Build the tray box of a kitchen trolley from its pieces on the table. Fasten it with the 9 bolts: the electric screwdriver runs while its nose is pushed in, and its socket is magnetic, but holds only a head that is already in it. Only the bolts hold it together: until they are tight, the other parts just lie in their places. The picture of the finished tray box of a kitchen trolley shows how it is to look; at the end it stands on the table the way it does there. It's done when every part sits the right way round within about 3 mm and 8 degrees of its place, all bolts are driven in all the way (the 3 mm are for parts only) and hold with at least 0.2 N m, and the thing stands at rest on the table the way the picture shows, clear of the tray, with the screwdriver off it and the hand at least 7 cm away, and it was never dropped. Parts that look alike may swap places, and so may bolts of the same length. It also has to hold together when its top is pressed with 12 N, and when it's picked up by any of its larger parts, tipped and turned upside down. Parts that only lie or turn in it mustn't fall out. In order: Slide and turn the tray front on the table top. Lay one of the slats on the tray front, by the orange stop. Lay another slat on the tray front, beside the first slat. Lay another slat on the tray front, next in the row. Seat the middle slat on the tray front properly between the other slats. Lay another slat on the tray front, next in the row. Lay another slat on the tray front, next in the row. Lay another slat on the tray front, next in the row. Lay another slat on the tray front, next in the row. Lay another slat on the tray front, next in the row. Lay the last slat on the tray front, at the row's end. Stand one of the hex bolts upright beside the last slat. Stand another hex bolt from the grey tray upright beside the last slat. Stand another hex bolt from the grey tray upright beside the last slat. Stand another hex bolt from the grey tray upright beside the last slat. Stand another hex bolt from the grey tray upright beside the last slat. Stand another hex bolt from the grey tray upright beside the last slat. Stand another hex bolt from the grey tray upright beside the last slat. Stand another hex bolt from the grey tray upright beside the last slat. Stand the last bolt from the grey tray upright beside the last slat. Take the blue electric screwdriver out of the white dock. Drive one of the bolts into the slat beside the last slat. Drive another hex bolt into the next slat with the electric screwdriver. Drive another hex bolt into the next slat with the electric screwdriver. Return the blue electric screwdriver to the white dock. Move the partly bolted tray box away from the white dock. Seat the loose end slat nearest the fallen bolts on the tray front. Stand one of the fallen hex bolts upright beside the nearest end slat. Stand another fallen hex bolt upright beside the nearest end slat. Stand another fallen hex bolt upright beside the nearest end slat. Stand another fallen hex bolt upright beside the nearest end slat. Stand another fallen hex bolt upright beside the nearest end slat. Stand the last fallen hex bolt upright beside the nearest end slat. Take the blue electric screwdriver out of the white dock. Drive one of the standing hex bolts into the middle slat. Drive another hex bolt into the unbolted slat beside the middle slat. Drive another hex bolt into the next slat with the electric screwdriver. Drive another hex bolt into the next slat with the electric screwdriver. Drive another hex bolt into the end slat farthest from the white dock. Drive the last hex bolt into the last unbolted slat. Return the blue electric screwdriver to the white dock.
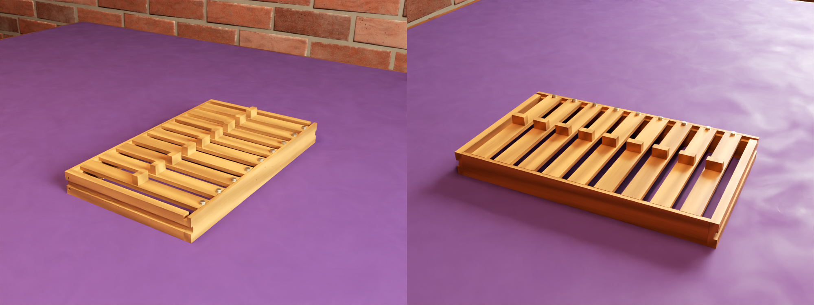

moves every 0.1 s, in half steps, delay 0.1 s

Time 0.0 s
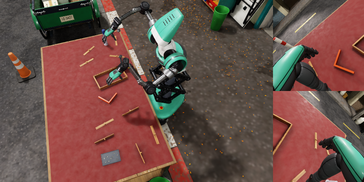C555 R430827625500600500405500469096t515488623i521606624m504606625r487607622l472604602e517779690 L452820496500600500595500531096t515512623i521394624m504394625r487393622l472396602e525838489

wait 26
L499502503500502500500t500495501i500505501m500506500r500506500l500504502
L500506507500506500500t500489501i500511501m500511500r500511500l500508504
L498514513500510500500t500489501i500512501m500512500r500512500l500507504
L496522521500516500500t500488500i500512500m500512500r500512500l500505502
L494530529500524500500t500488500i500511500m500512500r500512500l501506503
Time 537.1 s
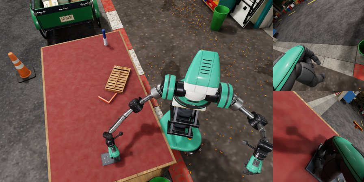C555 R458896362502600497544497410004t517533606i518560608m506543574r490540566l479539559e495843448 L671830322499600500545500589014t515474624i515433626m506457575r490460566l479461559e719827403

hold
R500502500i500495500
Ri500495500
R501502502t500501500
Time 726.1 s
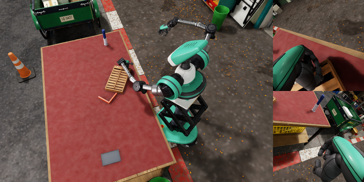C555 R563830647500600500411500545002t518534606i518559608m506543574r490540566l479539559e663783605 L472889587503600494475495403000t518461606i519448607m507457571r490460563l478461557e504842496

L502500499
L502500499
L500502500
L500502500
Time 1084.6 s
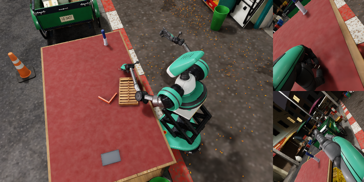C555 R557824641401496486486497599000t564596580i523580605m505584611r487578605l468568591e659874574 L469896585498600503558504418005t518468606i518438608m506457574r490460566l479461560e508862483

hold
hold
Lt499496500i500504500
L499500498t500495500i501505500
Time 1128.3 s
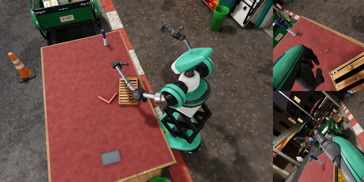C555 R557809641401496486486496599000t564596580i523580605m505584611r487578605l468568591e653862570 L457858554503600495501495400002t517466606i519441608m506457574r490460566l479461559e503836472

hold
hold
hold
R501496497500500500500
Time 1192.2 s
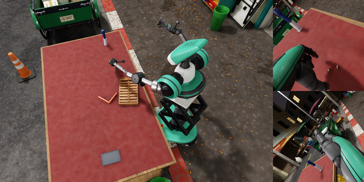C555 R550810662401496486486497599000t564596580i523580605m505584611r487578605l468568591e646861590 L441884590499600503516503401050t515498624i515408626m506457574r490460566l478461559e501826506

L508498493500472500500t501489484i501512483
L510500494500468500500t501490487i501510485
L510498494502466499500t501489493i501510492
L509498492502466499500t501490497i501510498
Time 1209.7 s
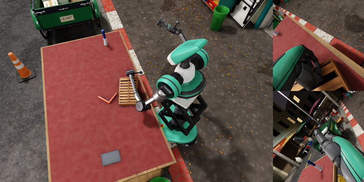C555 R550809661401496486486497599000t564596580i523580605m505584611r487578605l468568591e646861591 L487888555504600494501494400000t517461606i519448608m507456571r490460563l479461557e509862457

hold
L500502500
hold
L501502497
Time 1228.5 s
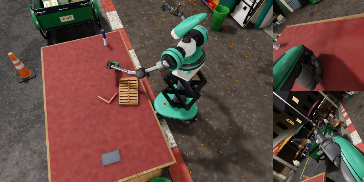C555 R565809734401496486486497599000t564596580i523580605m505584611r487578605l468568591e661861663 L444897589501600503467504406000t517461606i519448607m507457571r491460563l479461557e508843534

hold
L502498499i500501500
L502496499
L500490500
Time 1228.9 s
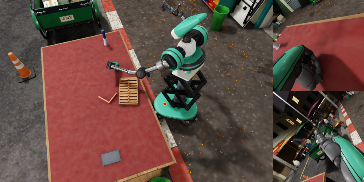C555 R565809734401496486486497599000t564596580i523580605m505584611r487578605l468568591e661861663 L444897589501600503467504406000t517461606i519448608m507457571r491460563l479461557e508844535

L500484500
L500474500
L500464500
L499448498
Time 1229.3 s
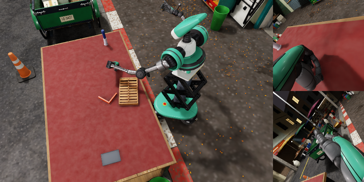C555 R565809734401496486486497599000t564596580i523580605m505584611r487578605l468568591e661861663 L444893589501600503467504406000t517461606i519448608m507457571r491460563l479461557e508844534

L499434498
L500428500
L502430499
L502446499
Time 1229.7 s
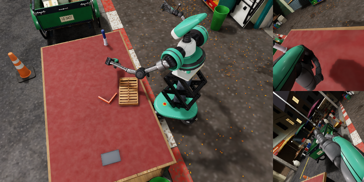C555 R565809734401496486486497599000t564596580i523580605m505584611r487578605l468568591e661861663 L444880589501600503467504406000t517461606i519448608m507457571r491460563l479461557e507842533

L500466500
L498482501
hold
hold
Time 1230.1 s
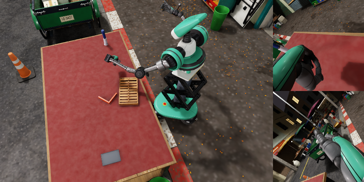C555 R565809734401496486486497599000t564596580i523580605m505584611r487578605l468568591e661861663 L444872589501600503467504406000t517461606i519448608m507457571r491460563l479461557e506840532

hold
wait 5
L502500499
L508500493
L515502487500496500500
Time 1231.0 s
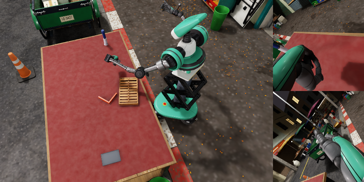C555 R565809734401496486486497599000t564596580i523580605m505584611r487578605l468568591e661861663 L444872588501600503467504406000t517461606i519448608m507457571r491460563l479461557e506840532

L530504476500492500500
L546506464497490499500
L561508453496488500500
L571510447495484499500
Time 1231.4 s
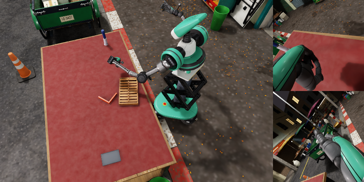C555 R565809734401496486486497599000t564596580i523580605m505584611r487578605l468568591e661861663 L452873582501600502473502404000t517461606i519448608m507457571r491460563l479461557e511846524

L579510445496484498500
L581508444496484498500
L580510442494482497500
L582510441494482497500
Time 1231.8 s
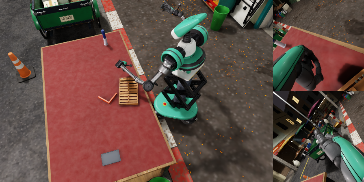C555 R565809734401496486486497599000t564596580i523580605m505584611r487578605l468568591e661861663 L468875570501600499485499401000t517461606i519448608m507457571r491460563l479461557e524854506

L578512443495484496500
L571514447495484496500
L557518455495486496500
L545522467496490498500
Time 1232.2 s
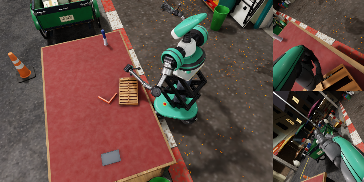C555 R565809734401496486486497599000t564596580i523580605m505584611r487578605l468568591e661861663 L485878558503600496498496400000t517461606i519448608m507457571r491460563l479461557e541858494

L527524480
L513526490
L505522497499500498500
L502514499
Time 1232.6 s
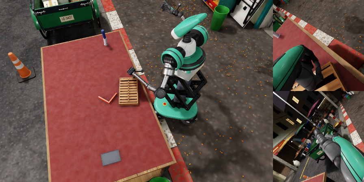C555 R565809734401496486486497599000t564596580i523580605m505584611r487578605l468568591e661861663 L490883555503600495501495400000t517461606i519448608m507457571r491460563l479461557e551861491

L499506498
hold
L500500500
hold
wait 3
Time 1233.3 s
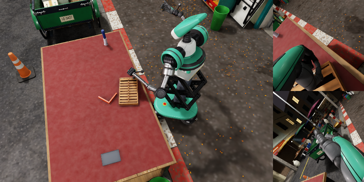C555 R565809734401496486486497599000t564596580i523580605m505584611r487578605l468568591e661861663 L490884555504600495501495400000t517461606i519448608m507457571r491460563l479461557e552861491

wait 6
L500502500
L500506500
L500508500
L501510502
L501512502
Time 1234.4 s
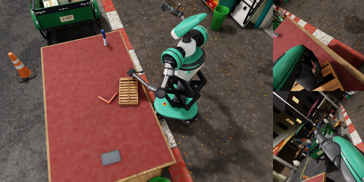C555 R565809734401496486486497599000t564596580i523580605m505584611r487578605l468568591e661861663 L490886555504600495501495400000t517461606i519448608m507457571r491460563l479461557e552861491

L501510502
L501506502
hold
hold
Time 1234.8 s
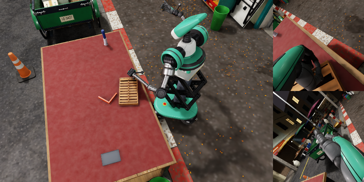C555 R565809734401496486486497599000t564596580i523580605m505584611r487578605l468568591e661861663 L490888555504600495501495400000t517461606i519448608m507457571r491460563l479461557e553861492

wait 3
L500502500
hold
L502502499
L502502499
L500502500
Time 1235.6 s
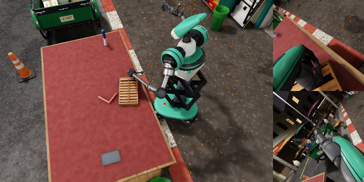C555 R565809734401496486486497599000t564596580i523580605m505584611r487578605l468568591e661861663 L490888555504600495501495400000t517461606i519448608m507457571r491460563l479461557e553862492

L500502500e503506505
L500502500
L500502500
hold
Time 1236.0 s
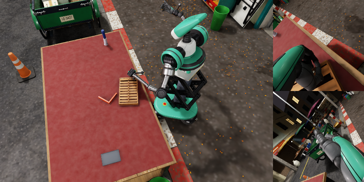C555 R565809734401496486486497599000t564596580i523580605m505584611r487578605l468568591e661862663 L490889555504600495501495400000t517461606i519448608m507457571r491460563l479461557e554862492

L499502498
hold
L500500500
hold
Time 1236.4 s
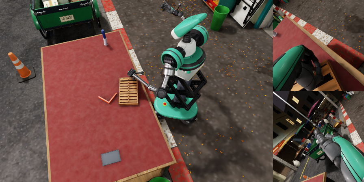C555 R565809734401496486486497599000t564596580i523580605m505584611r487578605l468568591e661861663 L490889555504600495501495400000t517461606i519448608m507457571r491460563l479461557e554862492

hold
hold
hold
hold
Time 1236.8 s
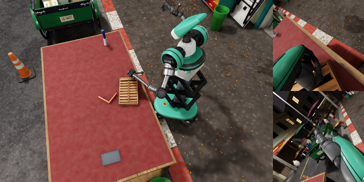C555 R565809734401496486486497599000t564596580i523580605m505584611r487578605l468568591e661861663 L490889555504600495501495400000t517461606i519448608m507457571r491460563l479461557e554862492

hold
hold
Lt500501500i500501500
Li500499500
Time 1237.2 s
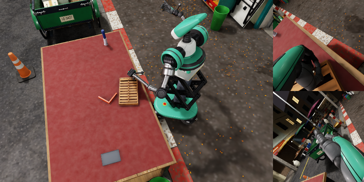C555 R565809734401496486486497599000t564596580i523580605m505584611r487578605l468568591e661861663 L490889555504600495501495400000t517461606i519448608m507457571r491460563l479461557e554862492

Lt500502500i500498500
Lt500502500i500497500
Lt500501500
Lt500499500i499498500
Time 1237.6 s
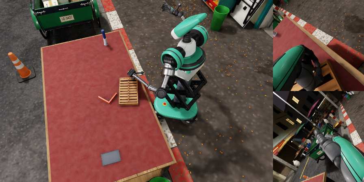C555 R565809734401496486486497599000t564596580i523580605m505584611r487578605l468568591e661861663 L490889555504600495501495400000t517464606i519447607m507457571r491460563l479461557e554862492

hold
hold
hold
hold
hold
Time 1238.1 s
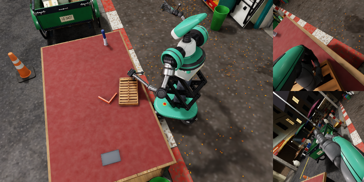C555 R565809734401496486486497599000t564596580i523580605m505584611r487578605l468568591e661861663 L490889555504600495501495400000t517462606i519445607m507457571r491460563l479461557e554862492

hold
hold
L499496498
L499494498
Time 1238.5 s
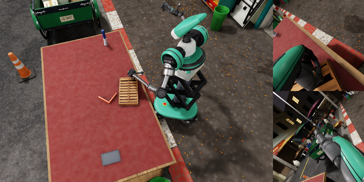C555 R565809734401496486486497599000t564596580i523580605m505584611r487578605l468568591e661861663 L490889555504600495501495400000t517462606i519445607m507457571r491460563l479461557e554862492

L500488500i500498500m500500501r500500501l500500501
L497480502t500502500i499497500m500500502r500500502
L487458501t500503500i499496500l500500502
L479436500m499500502r500500502
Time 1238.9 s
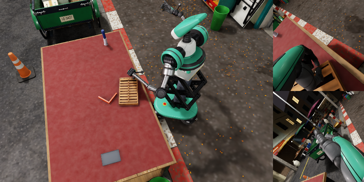C555 R565809734401496486486497599000t564596580i523580605m505584611r487578605l468568591e661861663 L489885555504600495501495400000t517463606i518443607m507457572r491460565l478461558e552862492

L478438499
L483452498
L490474499
hold
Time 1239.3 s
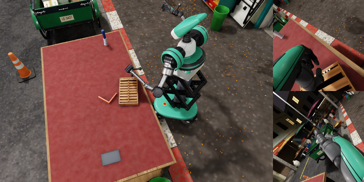C555 R565809734401496486486497599000t564596580i523580605m505584611r487578605l468568591e661861663 L485873555504600495501495400001t517465606i518441607m506457574r491460566l478461560e544858492

hold
hold
hold
hold
hold
hold
hold
hold
hold
L500498500
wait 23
B499501500
B493504500
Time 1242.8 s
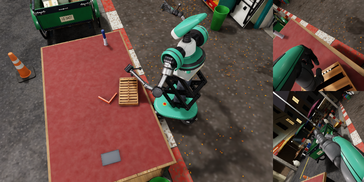C555 R565809734401496486486497599000t564596580i523580605m505584611r487578605l468568591e661861663 L485873555504600495501495400001t517465606i518441607m506457574r491460566l478461560e544858492

L500500500 B483510500
B473516500
B464521500
B458524500
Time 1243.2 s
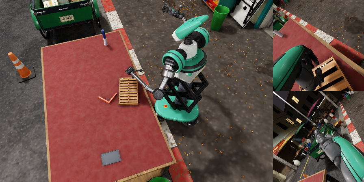C555 R567810725401496486486497599000t564596580i523580605m505584611r487578605l468568591e663861656 L488873546504600494501494400001t517465606i518441607m506457574r491460566l478461560e546858485

B454526499
B453527499
B454527500
B459524500
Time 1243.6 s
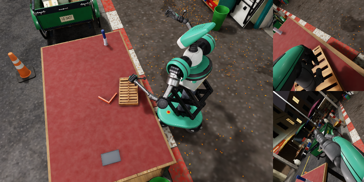C555 R575809703401496486486497599000t564596580i523580605m505584611r487578605l468568591e670861635 L495873524504600495501495400001t517465606i518441607m506457574r491460566l478461560e553858464

B465520500
B474515500
B484510500
hold
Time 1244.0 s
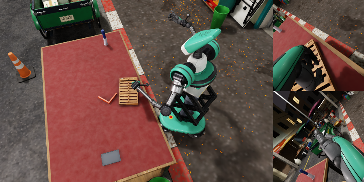C555 R580809687401496486486496599000t564596580i523580605m505584611r487578605l468568591e675862618 L500873508504600495501495400001t517465606i518441607m506457574r491460566l478461560e558858447

hold
hold
hold
hold
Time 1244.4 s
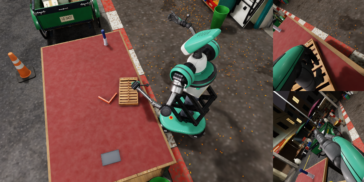C555 R580810688401496486486497599000t564596580i523580605m505584611r487578605l468568591e676862616 L500874508504600494501494400001t517465606i518441607m506457574r491460566l478461560e559858446

hold
hold
hold
hold
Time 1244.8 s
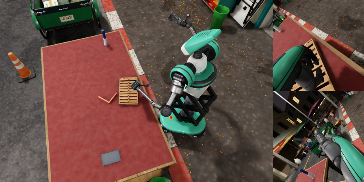C555 R580809687401496486486497599000t564596580i523580605m505584611r487578605l468568591e676861616 L500873508504600495501495400001t517465606i518441607m506457574r491460566l478461560e559858445

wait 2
Li500501502
Lt501496495i499504509
Lt502493489i499508515
Lt503492480i499510513
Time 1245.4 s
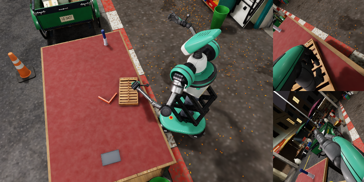C555 R580809687401496486486497599000t564596580i523580605m505584611r487578605l468568591e676861616 L500873508504600495501495400000t518463603i517442615m506457574r491460566l478461560e558858446

Lt502494483i500507506
Lt501497487i501506500l499500500
Lt501499493
Li500499500
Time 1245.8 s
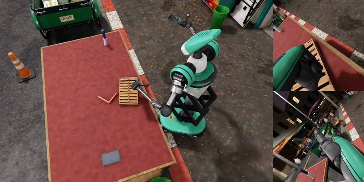C555 R580809687401496486486497599000t564596580i523580605m505584611r487578605l468568591e676861616 L500873508504600495501495400000t520456583i518453624m506457574r491460566l478461560e558858446

Li499498501
Li499498501
L498500504500496500500
L493500511500492500500
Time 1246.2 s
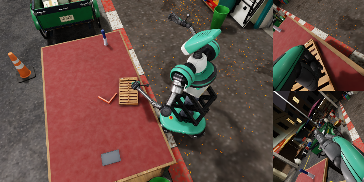C555 R580809687401496486486497599000t564596580i523580605m505584611r487578605l468568591e676861616 L500873508504600495501495400000t521456581i517452625m506457574r491460566l478461560e558858446

L484500521501484502500
L478500529501478502500
L473500537501472502500
L467500542503466501500
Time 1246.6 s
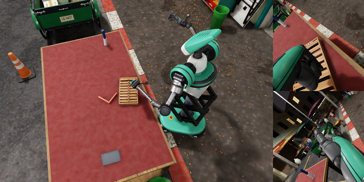C555 R580809687401496486486497599000t564596580i523580605m505584611r487578605l468568591e676861616 L496874513504600495514495401000t521456580i517453624m506457574r491460566l477461560e557859447

L465500543504464502500
L465500543502464503500
L466500545502464503500
L466500545502464503500
